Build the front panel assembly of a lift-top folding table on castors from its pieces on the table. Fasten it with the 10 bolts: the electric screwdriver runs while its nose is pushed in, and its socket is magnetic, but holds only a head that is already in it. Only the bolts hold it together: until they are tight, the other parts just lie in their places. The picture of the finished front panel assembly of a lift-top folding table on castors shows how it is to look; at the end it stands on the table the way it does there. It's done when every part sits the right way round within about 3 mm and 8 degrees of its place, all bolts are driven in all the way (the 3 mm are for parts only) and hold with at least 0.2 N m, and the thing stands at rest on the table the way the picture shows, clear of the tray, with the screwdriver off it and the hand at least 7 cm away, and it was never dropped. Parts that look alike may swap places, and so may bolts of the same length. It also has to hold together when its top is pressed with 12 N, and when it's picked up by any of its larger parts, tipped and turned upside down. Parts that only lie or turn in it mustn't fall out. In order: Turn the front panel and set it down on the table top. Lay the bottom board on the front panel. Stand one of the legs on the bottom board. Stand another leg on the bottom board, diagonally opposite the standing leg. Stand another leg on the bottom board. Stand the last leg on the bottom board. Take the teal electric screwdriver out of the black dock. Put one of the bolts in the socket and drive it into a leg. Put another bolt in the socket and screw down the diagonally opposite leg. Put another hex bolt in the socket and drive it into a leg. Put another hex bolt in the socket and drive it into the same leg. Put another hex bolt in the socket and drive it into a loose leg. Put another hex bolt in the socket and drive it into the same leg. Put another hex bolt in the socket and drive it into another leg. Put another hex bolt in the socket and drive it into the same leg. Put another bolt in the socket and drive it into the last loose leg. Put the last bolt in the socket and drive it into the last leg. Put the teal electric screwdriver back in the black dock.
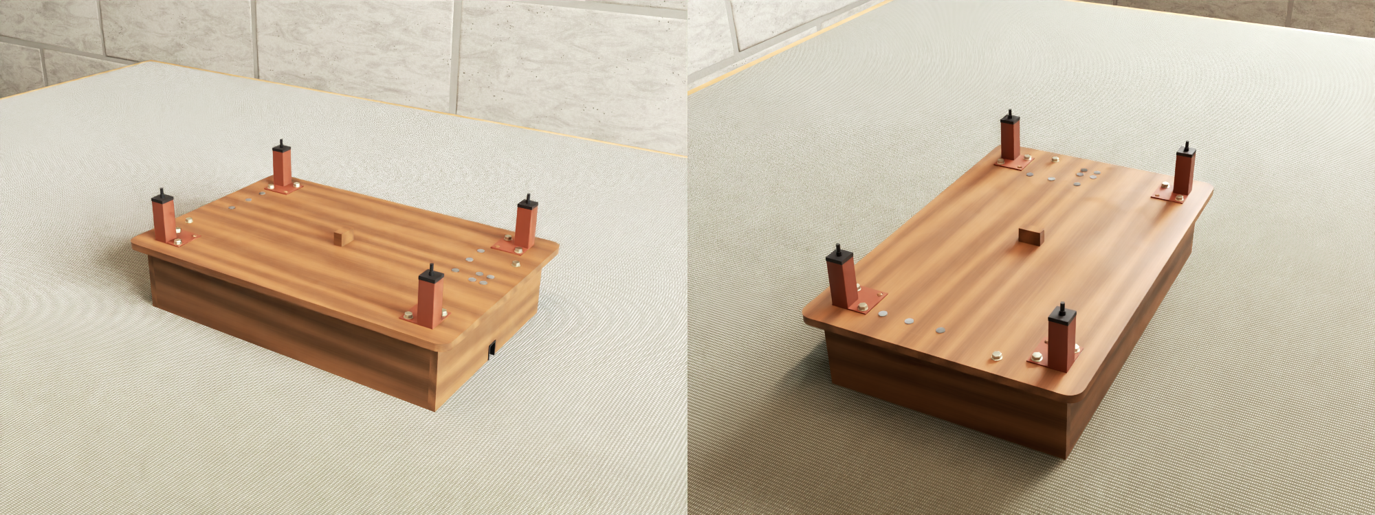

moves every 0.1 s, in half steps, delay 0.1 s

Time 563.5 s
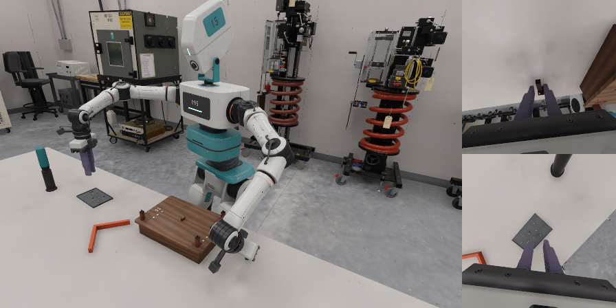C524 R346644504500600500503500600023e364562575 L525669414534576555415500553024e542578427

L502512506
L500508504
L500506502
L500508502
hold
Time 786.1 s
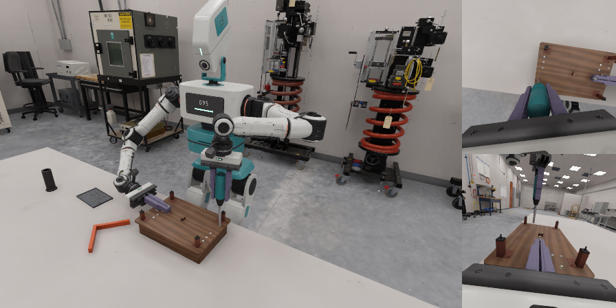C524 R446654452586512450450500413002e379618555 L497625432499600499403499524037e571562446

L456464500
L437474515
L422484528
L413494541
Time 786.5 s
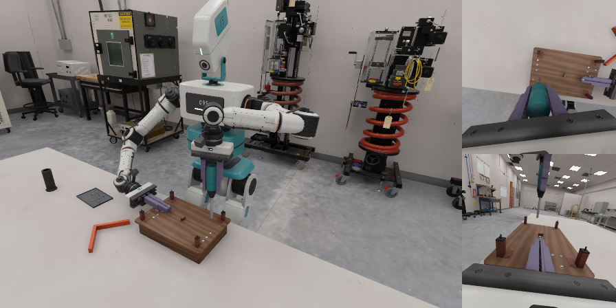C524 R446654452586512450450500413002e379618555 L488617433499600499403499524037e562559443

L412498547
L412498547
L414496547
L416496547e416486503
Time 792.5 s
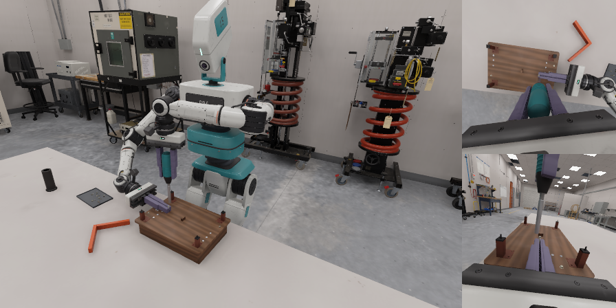C524 R446654452586512450450500413002e379618555 L447618455499600499403499524037e521556442

L499510488
L499508490
L500508494
L498508498
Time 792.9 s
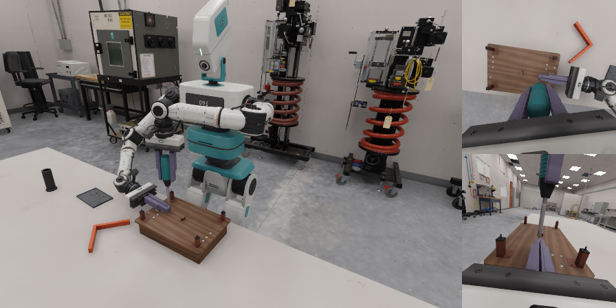C524 R446654452586512450450500413002e379618555 L447620453499600499403499524037e521558442

L498512498
L498516498
L498516498
L498514500
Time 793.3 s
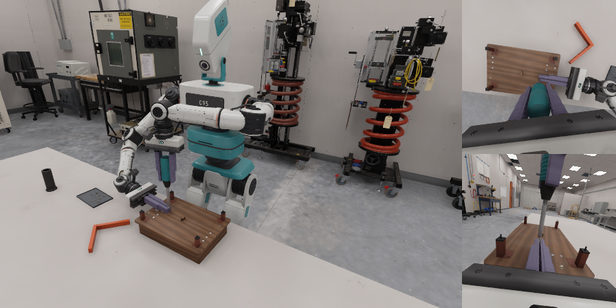C524 R446654452586512450450500414002e379618555 L446621452500600499403500524037e521558442

hold
hold
L502508498
L502504498
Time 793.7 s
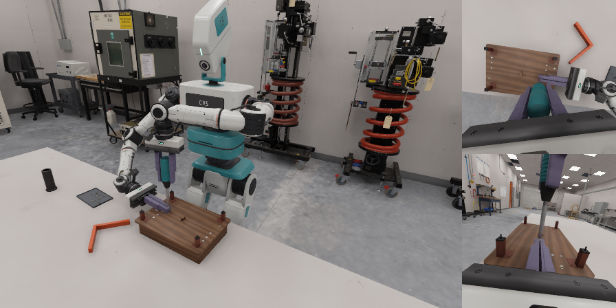C524 R446654452586512450450500414002e379618555 L446622453499600499403499524037e521558442

L502504498
L502504498
hold
hold
hold
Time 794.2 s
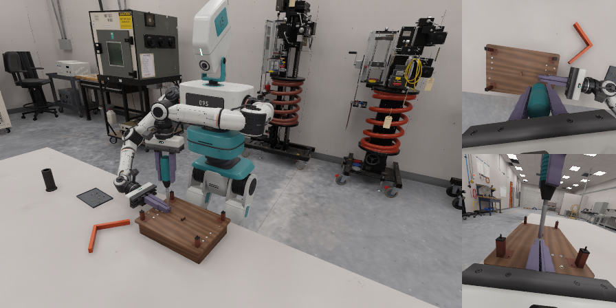C524 R447654452586512450450500414002e379618555 L446621453499600499403499524037e521558442

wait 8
L500502498
L500498500
L502494502
L502488506
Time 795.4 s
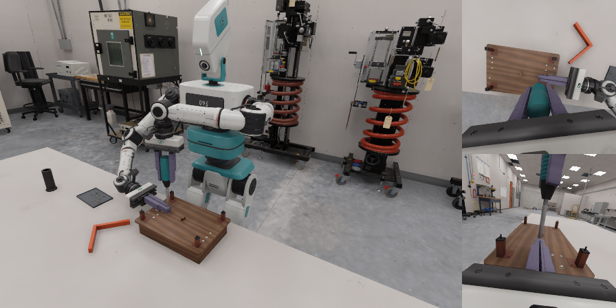C524 R447654452586512450450500413002e379618555 L446621453499600499403499524037e521558442

L503486508
L503490508
L500494504500498500500
L500498500
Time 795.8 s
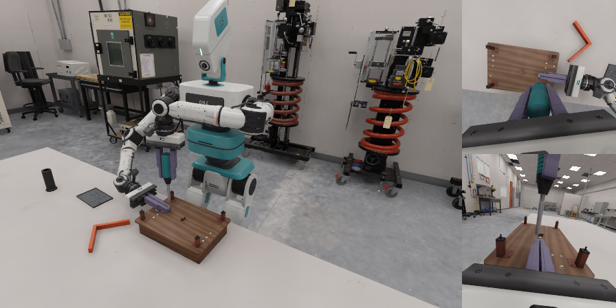C524 R447654452586512450450500414002e379618555 L447619455499600499403499524037e521557442

hold
hold
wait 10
L496500498498500496500
L492502499495500492500
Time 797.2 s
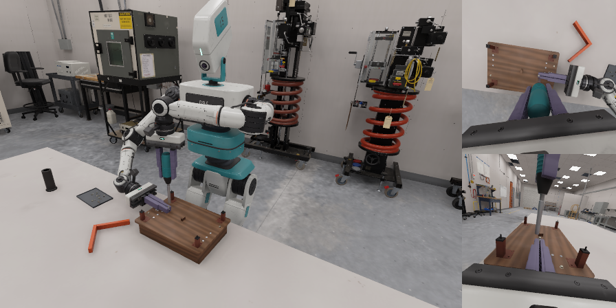C524 R447654452586512450450500414002e379618555 L447619455499600499403499523037e521557442

L486506501495500488500
L484508503493500487500
L482506503491500485500
L482504503491500485500
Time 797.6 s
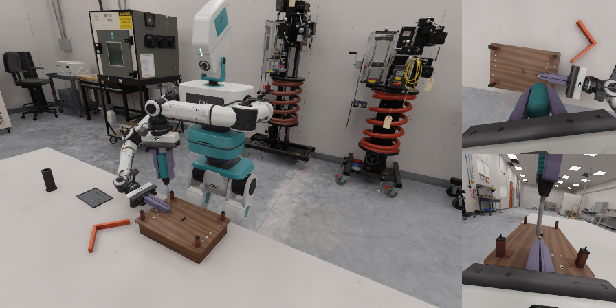C524 R447654452586512450450500413002e379618555 L444620455507600495403508523037e513556445

L482504501491502487500
L486506499491502487500
L490508499
L496508498498500496500
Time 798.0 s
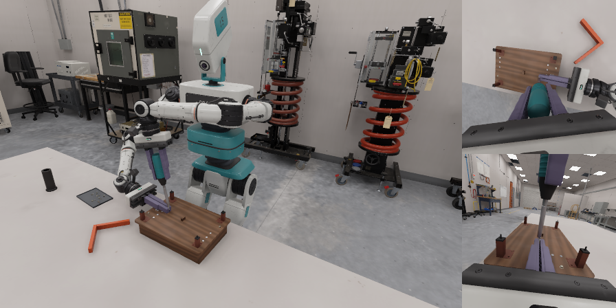C524 R447654452586512450450500414002e379618555 L441621456519597488405521523037e502555450

L502508496
L502512496
L504514496
L504514496
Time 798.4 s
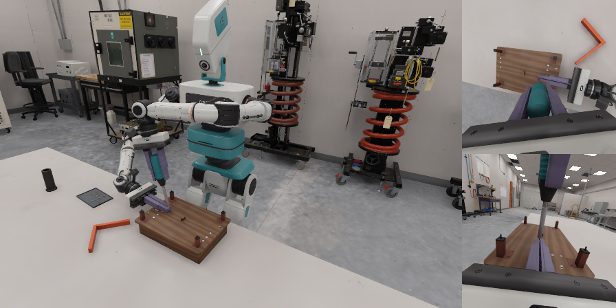C524 R447654452586512450450500414002e379618555 L440622456520597486405523522037e500555451

hold
hold
L500506496
R500524500504500506490 L498504498
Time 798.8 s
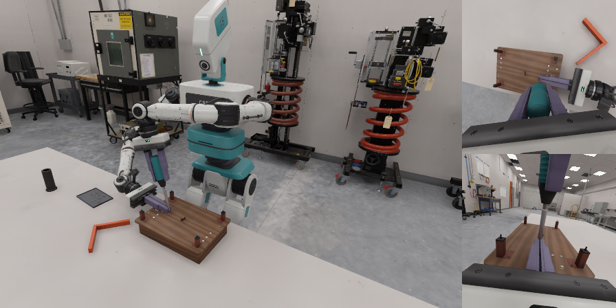C524 R447654452586512450450500414000e379618555 L441623456521597486405523522037e500555451

L498502500
L496500502
hold
hold
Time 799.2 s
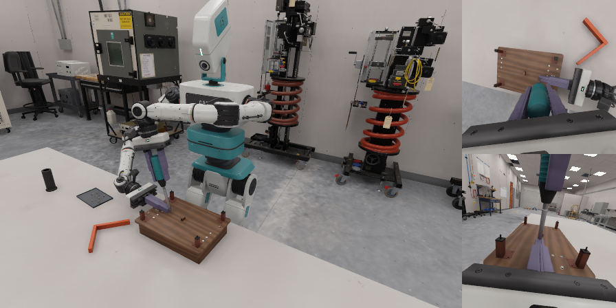C524 R447654452586511450450500413000e379618554 L441623456521597486405524522037e500555451

hold
hold
hold
hold
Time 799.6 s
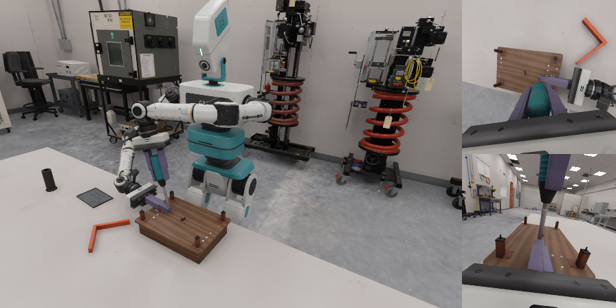C524 R447654452586511450450500413000e379618554 L440623456521597486405524522037e500555451

hold
hold
hold
hold
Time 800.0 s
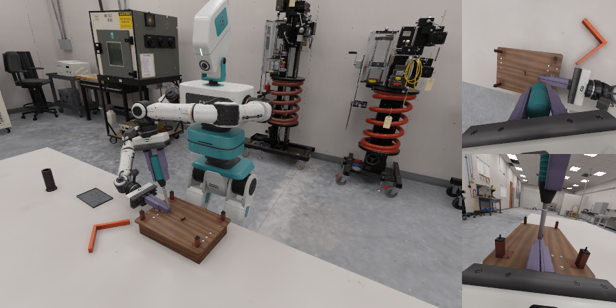C524 R447654452586511450450500414001e379618554 L440623456521597485405524522037e500555451

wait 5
R498524504504500506504
hold
L500498498
L500494498
L504490498504498506500
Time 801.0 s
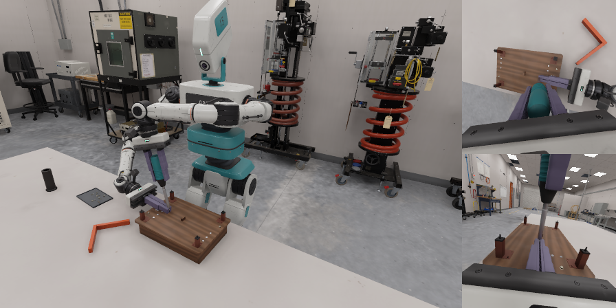C524 R447654452586511450450499414001e379618554 L440623456520597486405523522037e500555451

L508486497507500509500
L514486497509500513500
L520492494511500517500
L522494494512500519500
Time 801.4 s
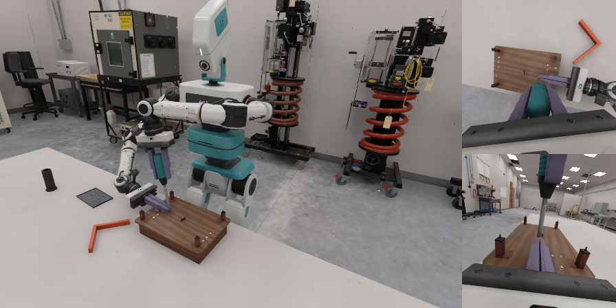C524 R447654452586511450450500414001e379618554 L442620456512599491404514523037e506555448

L520492496511500517500
L514494497509500511500
L510496497507500507500
hold
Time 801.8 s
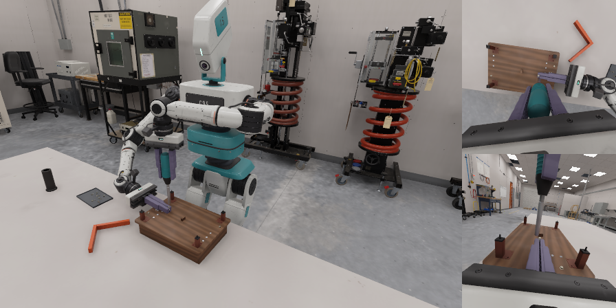C524 R447654452586511450450500414001e379618554 L446619455500600498403501524037e519557443

hold
hold
hold
hold
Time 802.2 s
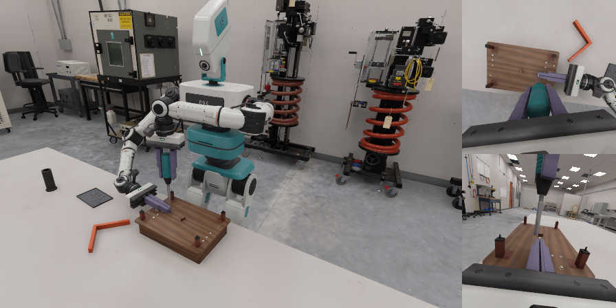C524 R447654452586511450450500414001e379618554 L447619455499600499403500524037e521557442

hold
hold
hold
hold
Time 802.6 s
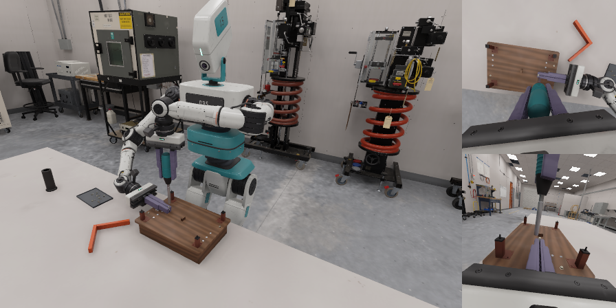C524 R447654452586511450450500414001e379618554 L447619455499600499403500524037e521557442

hold
hold
hold
hold
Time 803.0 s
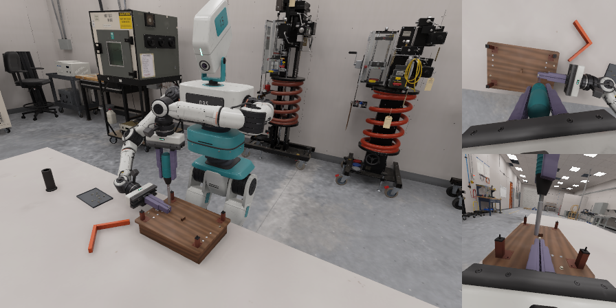C524 R447654452586511450450500414001e379618554 L447619455499600499403500524037e521557442

hold
L504500496500500502500
L505502490502500506500
L509504483505498508500
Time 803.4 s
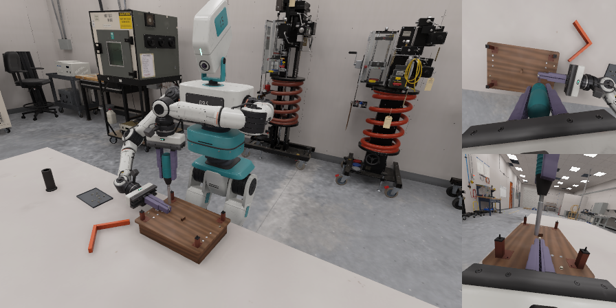C524 R447654452586511450450500414002e379618554 L447619455498600499403499524037e522557442

R498524504505500508504 L508506481507498509500
L507506483505500508500
L505508488502500506500
L500508494
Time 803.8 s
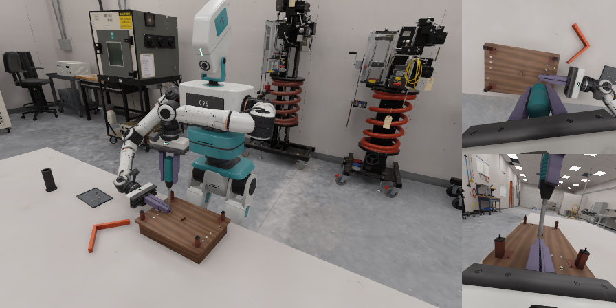C524 R447654452586512450450499414002e379618554 L449621451492600503403492523037e528560440

L498508498
L498512500
L500512500
L502512500
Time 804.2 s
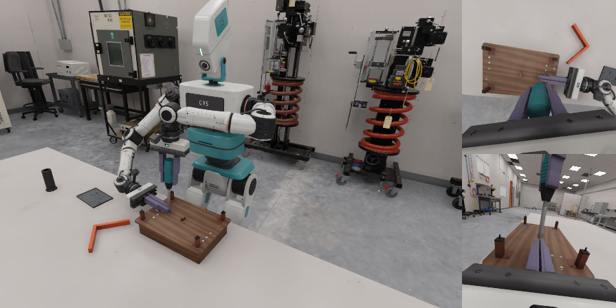C524 R447654452586512450450499414002e379618554 L449622451491600503403491523037e529561440

hold
L502508498
L500504498
L500502498
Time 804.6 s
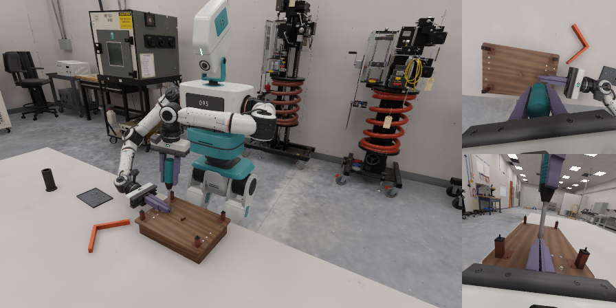C524 R447654452586512450450499414002e379618554 L449622451491600503403490523037e530561440

L500502498
hold
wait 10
L502502498
L502500498
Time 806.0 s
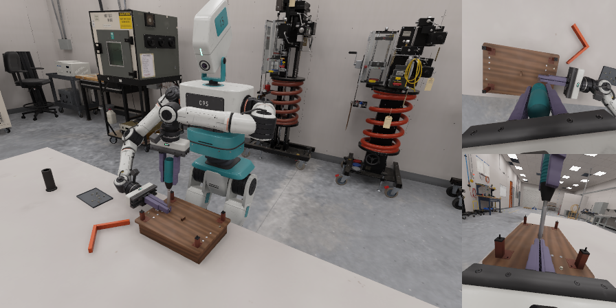C524 R447654452586512450450499414002e379618554 L449621451491600503403491523037e529561440

L500496500
L498490502500500496500
L495488506497502492500
L491488513495500490500
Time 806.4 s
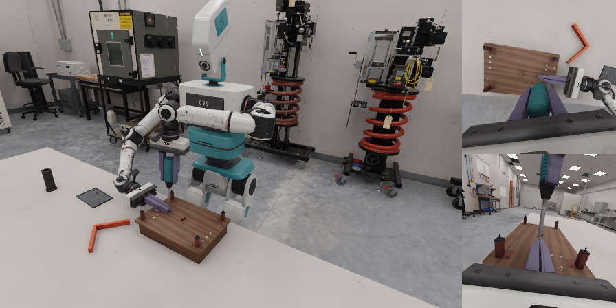C524 R447654452586512450450499414002e379618554 L449620451493600503403492523037e529560440

L491492515493500493500
L493494511496500494500
L496496504498500496500
L498498500
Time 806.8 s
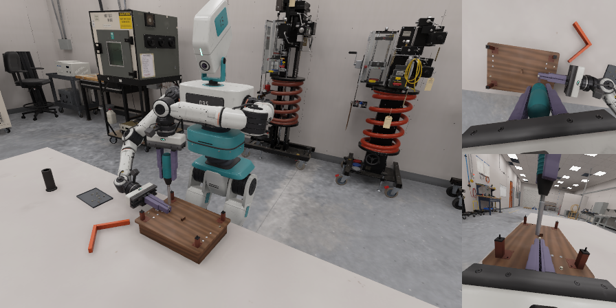C524 R447654452586512450450499414002e379618554 L447619454498600499403499523037e522557442

hold
hold
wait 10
L498500500500500498500
L494500500498500494500
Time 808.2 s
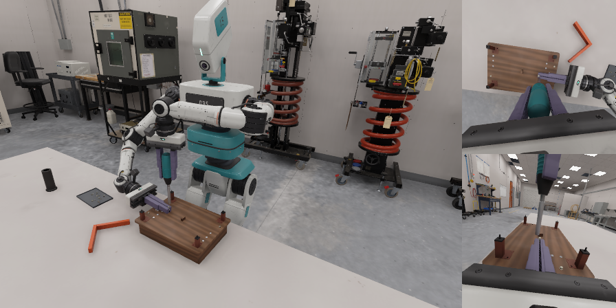C524 R447654452586512450450499414002e379618554 L447619454499600499403500523037e521557442

L490502501495500492500
L484506501493500489500
L482508499493500485500
L480506500491500483500
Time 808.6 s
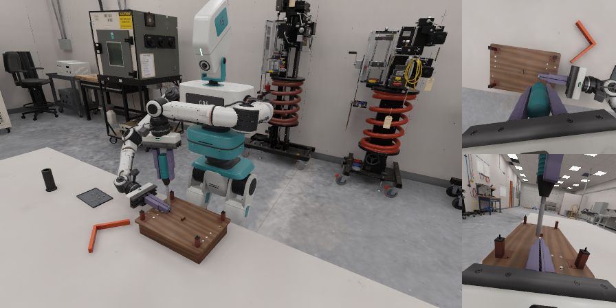C524 R447654452586512450450499414002e379618554 L444620455508599494403510523037e512556445

L484504501491500485500
L488504501493500491500
L494506498496500494500
L498508496
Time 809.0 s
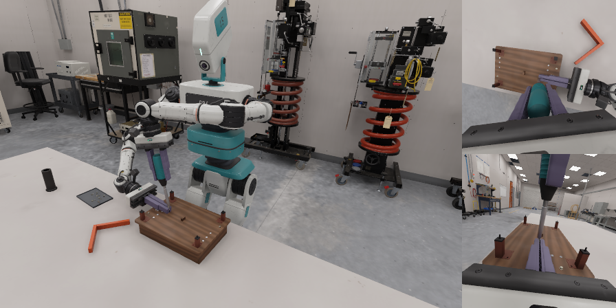C524 R447654452586512450450499414002e379618554 L441622455517598489404519522037e504555449

L500512498
L502514496
L504514498
hold
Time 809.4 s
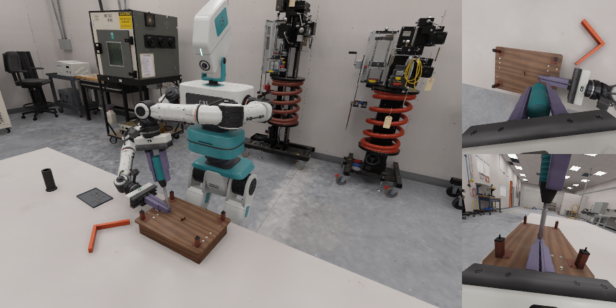C524 R447654452586512450450499414002e379618554 L441623455517598488404519522037e504555449

L502508498
L500506498
L500504498
L500502498
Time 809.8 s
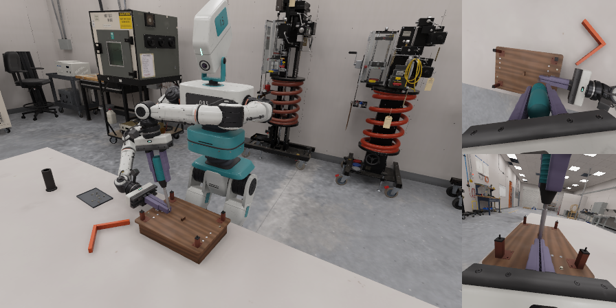C524 R447654452585512449449499414001e379618555 L442623455517598488404520522037e504556449

L500502498
hold
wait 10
R498524506506500505514
R498524506506500505512
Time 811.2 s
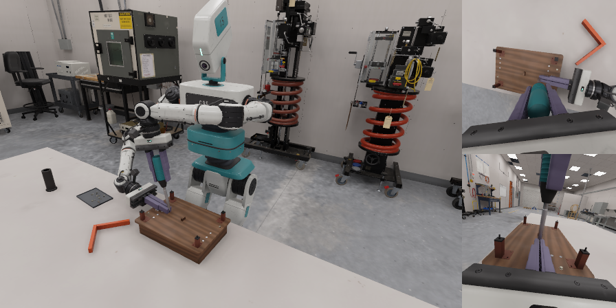C524 R447654452586512450449499414002e379618554 L442623455517598488405520522037e504555449

L498502500
hold
R498524504504500506500 L500500498
hold
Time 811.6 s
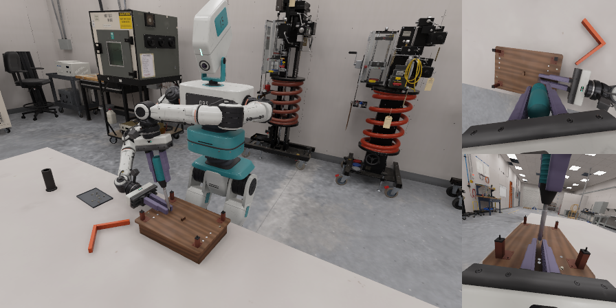C524 R447654452586512450450500414014e379618554 L441623455517598488404519522037e504556449

hold
hold
hold
R496524504
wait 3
L498494500
L496490500
L498484500502500502500
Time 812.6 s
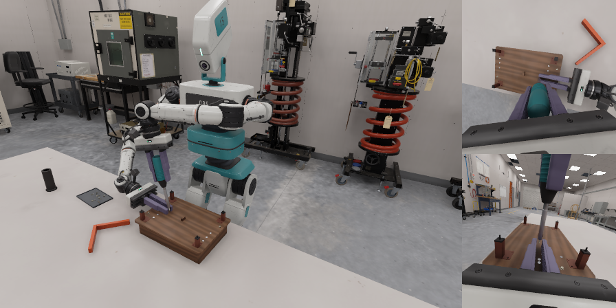C524 R447654452586512450450500414014e379618554 L441622455517598488404519522037e504556449

L502480498502500504500
L507480493505500510500
L513486491509500513500
L519490488511500515500
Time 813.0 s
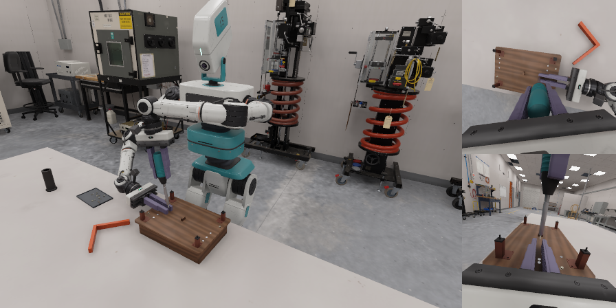C524 R447654452586512450450500414014e379618554 L442619454512599491404513523037e507554447

L519490488509500515500
L513492491507500513500
L509494493507500509500
L506496496
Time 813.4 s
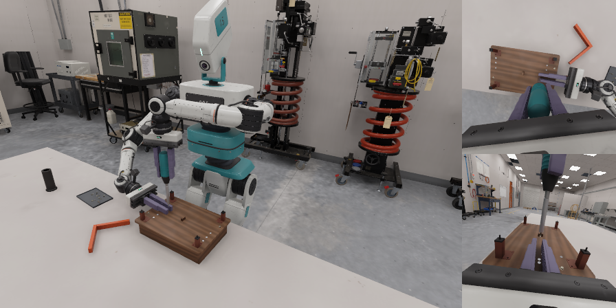C524 R447654452586512450450500414014e379618554 L446617452501600498403501524037e519556443

hold
L498498498500500500500
hold
hold
hold
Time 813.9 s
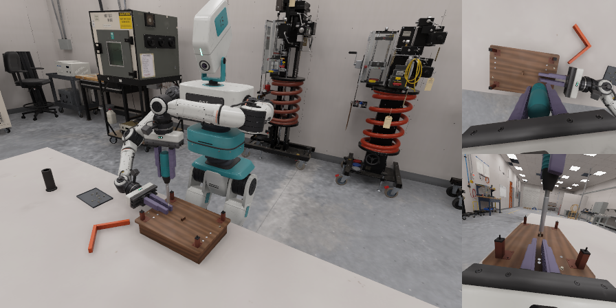C524 R447654452586512450450500414014e379618554 L446617452500600499403500524037e521556442

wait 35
R496522504 L496500496
R497518506 L492502495
R497510506 L484502495
R492504505 L477502494
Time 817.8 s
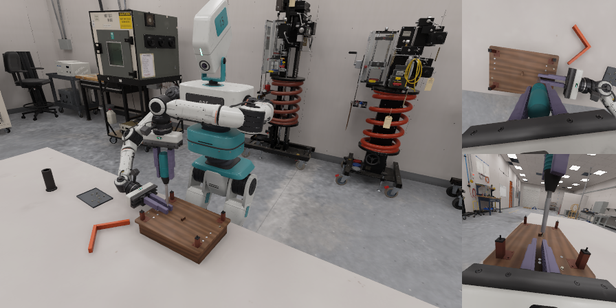C524 R447654452586513450450500414014e378618555 L444617451500600499403500524037e519556443

R487498507 L473502492
R479492512 L471502492
R466490521 L471502492
R450490530 L471502492
